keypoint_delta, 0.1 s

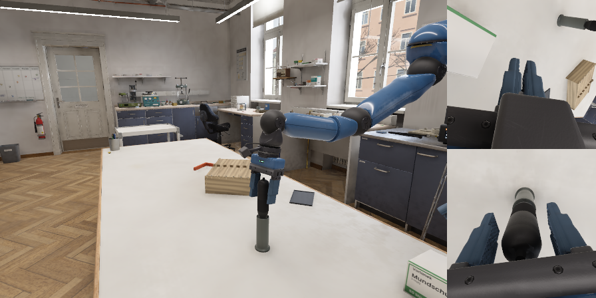R 111 322 738, -14 98 -12, -64 0 77, 60. L 490 279 532, -64 73 26, -56 -67 48, 7. Base. Camera 501, 0 23 97, 100 2 0

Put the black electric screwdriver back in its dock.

R500472500499501500499501500 L500500500498496502503502498 B500500500
